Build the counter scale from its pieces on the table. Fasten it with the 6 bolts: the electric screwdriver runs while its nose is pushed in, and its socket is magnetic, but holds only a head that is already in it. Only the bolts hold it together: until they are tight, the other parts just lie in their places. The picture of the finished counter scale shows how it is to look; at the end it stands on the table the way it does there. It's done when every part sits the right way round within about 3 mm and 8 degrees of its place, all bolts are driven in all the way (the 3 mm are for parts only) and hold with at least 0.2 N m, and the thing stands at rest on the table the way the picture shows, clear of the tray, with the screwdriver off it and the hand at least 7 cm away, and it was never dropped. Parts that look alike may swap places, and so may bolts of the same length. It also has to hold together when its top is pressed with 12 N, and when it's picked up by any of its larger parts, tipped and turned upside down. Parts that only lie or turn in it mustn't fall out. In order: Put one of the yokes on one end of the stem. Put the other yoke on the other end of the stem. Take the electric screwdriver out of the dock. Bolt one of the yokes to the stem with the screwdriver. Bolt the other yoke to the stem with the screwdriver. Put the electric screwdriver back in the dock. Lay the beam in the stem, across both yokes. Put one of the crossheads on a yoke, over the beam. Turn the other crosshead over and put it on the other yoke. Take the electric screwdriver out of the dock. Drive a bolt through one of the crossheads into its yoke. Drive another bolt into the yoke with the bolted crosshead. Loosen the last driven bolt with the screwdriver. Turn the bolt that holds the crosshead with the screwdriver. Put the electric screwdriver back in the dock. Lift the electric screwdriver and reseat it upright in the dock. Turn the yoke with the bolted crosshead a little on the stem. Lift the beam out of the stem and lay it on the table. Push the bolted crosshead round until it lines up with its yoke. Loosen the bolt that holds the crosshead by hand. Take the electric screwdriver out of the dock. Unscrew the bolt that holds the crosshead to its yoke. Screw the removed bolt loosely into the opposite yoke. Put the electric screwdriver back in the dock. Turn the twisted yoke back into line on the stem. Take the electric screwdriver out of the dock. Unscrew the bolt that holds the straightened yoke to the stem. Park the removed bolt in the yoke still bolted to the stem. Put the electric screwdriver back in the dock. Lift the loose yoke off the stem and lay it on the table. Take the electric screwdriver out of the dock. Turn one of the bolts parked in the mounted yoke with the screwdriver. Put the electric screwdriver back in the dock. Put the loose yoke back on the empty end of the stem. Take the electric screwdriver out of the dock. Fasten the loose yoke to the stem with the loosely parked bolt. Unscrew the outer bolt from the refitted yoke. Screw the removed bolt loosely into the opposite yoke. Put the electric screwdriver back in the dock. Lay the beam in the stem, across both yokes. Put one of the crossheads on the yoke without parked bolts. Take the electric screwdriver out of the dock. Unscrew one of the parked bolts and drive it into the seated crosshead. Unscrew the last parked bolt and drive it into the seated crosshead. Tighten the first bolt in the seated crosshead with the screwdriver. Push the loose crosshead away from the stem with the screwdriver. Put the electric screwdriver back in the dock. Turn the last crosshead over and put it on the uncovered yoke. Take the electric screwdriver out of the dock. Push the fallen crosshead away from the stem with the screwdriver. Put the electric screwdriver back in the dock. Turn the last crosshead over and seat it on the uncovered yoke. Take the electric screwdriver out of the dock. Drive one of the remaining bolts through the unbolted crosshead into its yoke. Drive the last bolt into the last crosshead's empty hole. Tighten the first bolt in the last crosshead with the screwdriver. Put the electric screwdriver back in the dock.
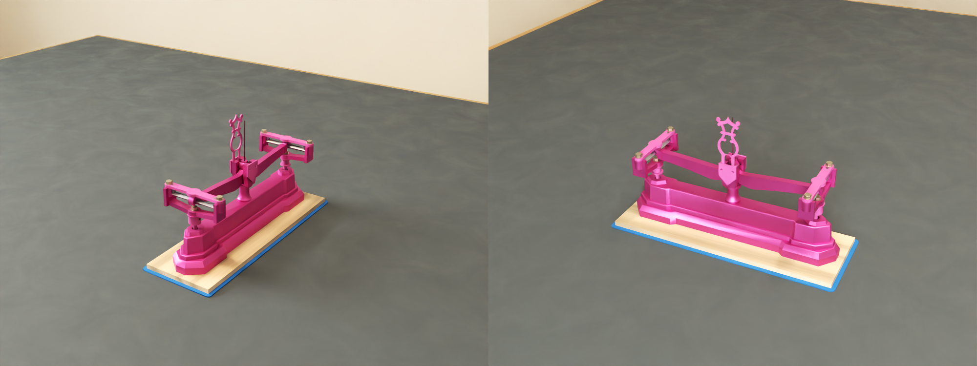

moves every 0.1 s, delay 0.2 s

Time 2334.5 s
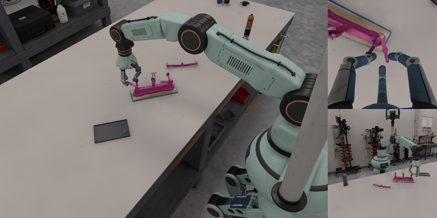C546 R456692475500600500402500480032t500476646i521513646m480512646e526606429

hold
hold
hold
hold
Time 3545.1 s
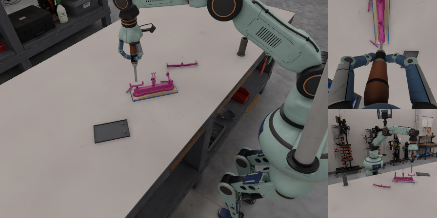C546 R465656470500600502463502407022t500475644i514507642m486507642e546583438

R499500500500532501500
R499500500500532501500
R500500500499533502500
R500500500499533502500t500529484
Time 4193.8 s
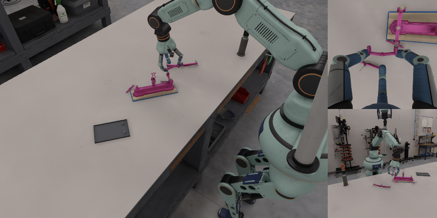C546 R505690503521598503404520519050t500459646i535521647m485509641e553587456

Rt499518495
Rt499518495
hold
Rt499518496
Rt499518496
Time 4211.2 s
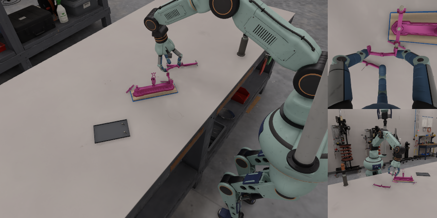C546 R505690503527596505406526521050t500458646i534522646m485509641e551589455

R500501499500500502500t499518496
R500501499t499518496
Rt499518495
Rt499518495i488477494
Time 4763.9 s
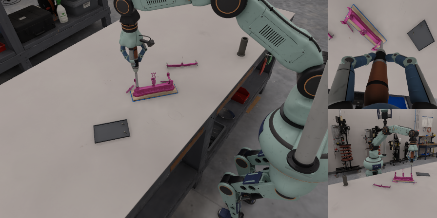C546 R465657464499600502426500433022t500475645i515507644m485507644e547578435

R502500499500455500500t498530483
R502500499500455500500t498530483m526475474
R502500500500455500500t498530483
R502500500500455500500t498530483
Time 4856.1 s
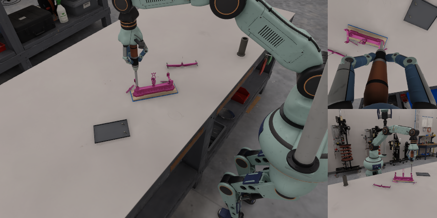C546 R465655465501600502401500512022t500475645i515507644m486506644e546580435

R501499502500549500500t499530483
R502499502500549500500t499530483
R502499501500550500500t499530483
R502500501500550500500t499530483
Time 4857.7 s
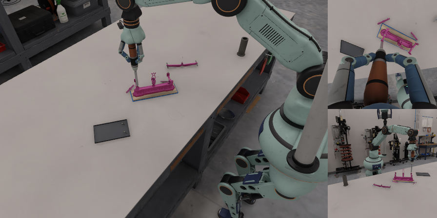C546 R467655465500600497599500512022t500475645i515507644m486506644e548579437

Rt499530483
Rt499530483
Rt499530483
Rt499530483
Rt499530483i479483483
Rt499530483
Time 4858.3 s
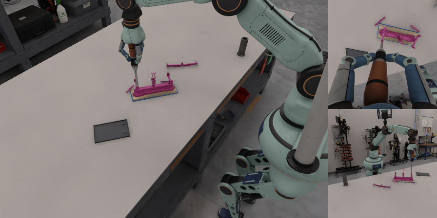C546 R467655465500600497600500496022t500475645i515507644m486506644e548578437

Rt499530483
Rt499530483
Rt499530483
Rt499530483
Rt499530483
Rt499530483
Rt499530483
Rt499530483
Rt499530483
Rt499530483
Rt499530483
Rt499530483
Rt499530483
Rt499530483
Rt499530483
Rt499530483
Rt499530483
Rt499530483
Rt499530483
Rt499530483
Rt499530483
Rt499530483
R500500500t499530483
R500501500t499530483
R500503501t499530483
R500503501500494500500t499530483
R500501500500484500500t499530483
R500500500501473500500t499530483
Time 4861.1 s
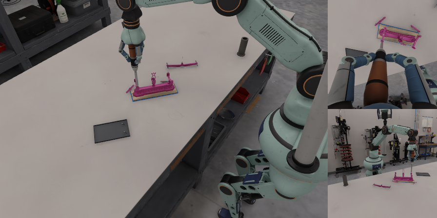C546 R467656465500600497600500498022t500475645i515507644m486506644e548579437

R500500501501463500500t499530483m523478479
R500500501500457500500t499530483
R499500501500455500500t499530483
R499500501500454500500t499530483
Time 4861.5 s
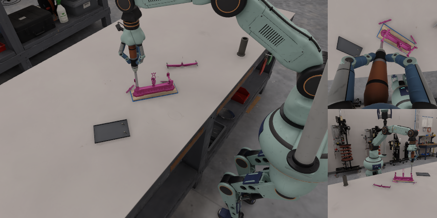C546 R467657465501600498591500542022t500475645i515507644m486506644e547579437

R499500501500454500500t499530483
R498500501500455500500t499530483
R498500500500455500500t499530483
R499500500500455500500t499530483
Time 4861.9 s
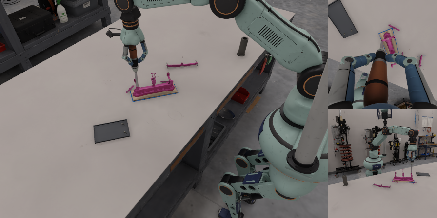C546 R467657466502600499542500591022t500475645i515507644m486506644e546581437

R499500500500455500500t499530483
R499500499500455500500t499530483
R498500499500455500500t499530483
R498500499500454500500t499530483i479482483
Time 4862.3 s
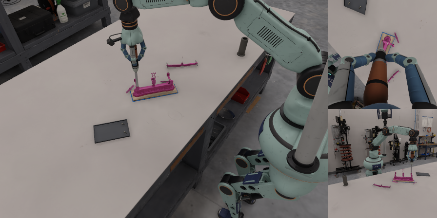C546 R466657466502600500475501597022t500475645i515507644m486506644e546581436

R499500499500455500500t499530483
R500500499500455500500t499530483
R500500498500455500500t499530483
R500500498500455500500t499530483
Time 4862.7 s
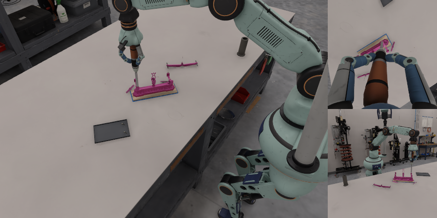C546 R466657465501600501418500557022t500475645i515507644m486506644e546581436

R500500498501454500500t499530483
R500500499501454500500t499530483
R500500499500455499500t499530483
R501500499500455499500t499530483
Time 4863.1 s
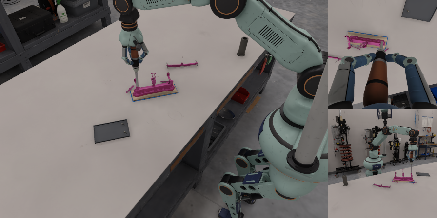C546 R466657465500600503400500492022t500475645i515507644m486506644e547579435

R502500499500454500500t499530483
R502500499500454500500t499530483
R502500499500455500500t499530483
R501500500500455500500t499530483m524479479
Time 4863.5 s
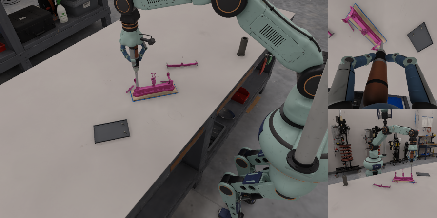C546 R466657464499600502423500436022t500475645i515507644m486506644e548578435

R502500501500455500500t499530483
R502500501501455500500t499530483
R502500500501454500500t499530483
R501500500500460499500t499530483
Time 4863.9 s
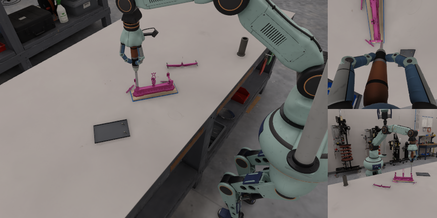C546 R467657464497600500490500400022t500475645i515507644m486506644e549576435

R500500500500469499500t499530483
R500500500500481500500t499530483
R500500500500492500500t499530483
R500500500t499530483
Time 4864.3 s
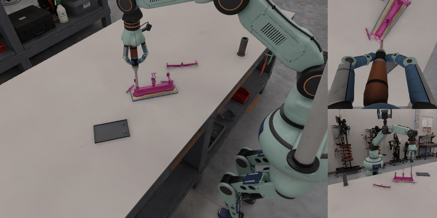C546 R467657464498600499540500408022t500475645i515507644m486506644e549577436

Rt499530483
Rt499530483
Rt499530483
Rt499530483
Rt499530483
Rt499530483
Rt499530483
Rt499530483
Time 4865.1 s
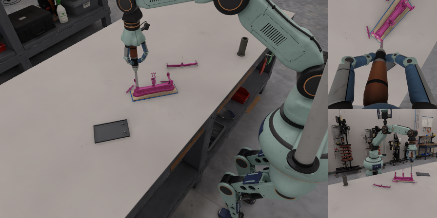C546 R467657464498600499546500411022t500475645i515507644m486506644e549577436

Rt499530483
Rt499530483
Rt499530483
Rt499530483
Rt499530483
Rt499530483
Rt499530483
Rt499530483
Rt499530483
Rt499530483
Rt499530483
Rt499530483
Rt499530483
Rt499530483
Rt499530483
Rt499530483
Rt499530483
Rt499530483
Rt499530483
Rt499530483
Rt499530483
Rt499530483
R500498500t499530483
R500497500500502500500t499530483
R500495500500508500500t499530483
R500493500500518500500
R500495499500532500500
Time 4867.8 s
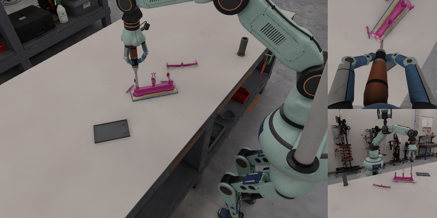C546 R467656464498600499541500409022t500475645i515507644m486506644e549577436

R499498499500543500500
R499499500500548500500
R499500500500550500500
R499500500500549500500
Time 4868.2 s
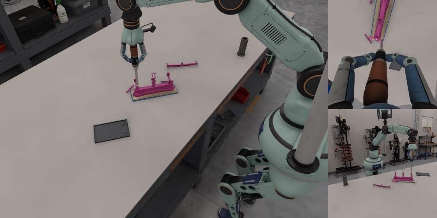C546 R466655464498600500482500402022t500475645i515507644m486506644e549576435

R498499500500550500500
R498498500500549500500
R499499501500549500500
R500500501500550500500
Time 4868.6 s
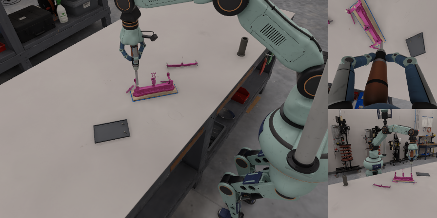C546 R466655464499600502426500433022t500475645i515507644m486506644e548577435

R500500502500550500500
R500499502500550500500
R500499502500550500500
R500499502500550500500
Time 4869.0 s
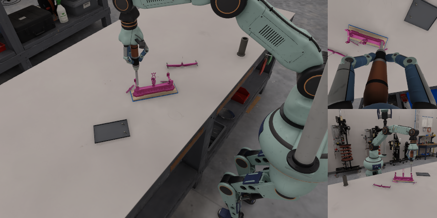C546 R466655465501600503400501502022t500475645i515507644m486506644e547579435

R501500502500549501500
R501499501500549501500
R501498501499550500500
R501499501499550500500
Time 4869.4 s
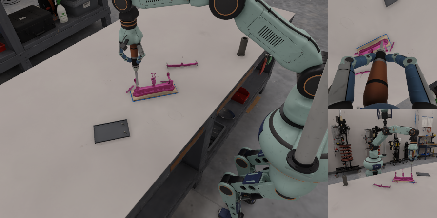C546 R466655465502600502436500577022t500475645i515507644m486506644e546580436

R501500501500549500500
R502499500500550500500
R502499499500549500500
R502498500500550500500
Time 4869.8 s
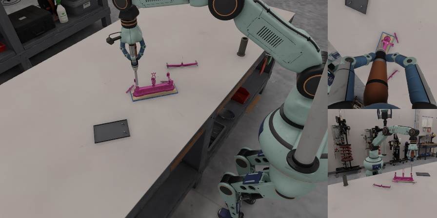C546 R466655466503600499507501600022t500475645i515507644m486506644e546581437

R502499500500550500500
R501499499500550500500
R501499499500549500500
R501499499500549500500
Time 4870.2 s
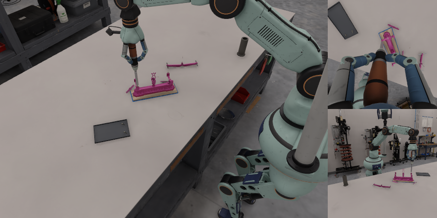C546 R467655466502600498575500566022t500475645i515507644m486506644e547580437

R501499499500546501500
R501498499500536501500
R501498499500524500500
R500499499500511500500
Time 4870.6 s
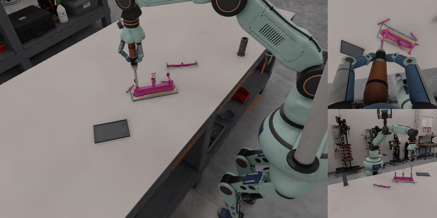C546 R467655465500600497600501506022t500475645i515507644m486506644e548578437

hold
R500499500500500500500
hold
hold
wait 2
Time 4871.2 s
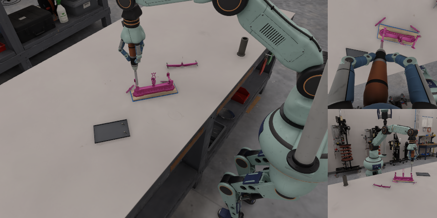C546 R467655465500600498600500496022t500475645i515507644m486506644e548578436

hold
hold
hold
hold
hold
Ri478482483
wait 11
Rm523479479
R500501500
R500502500
R500503500
R501503500500499500500
R501502500500496500500
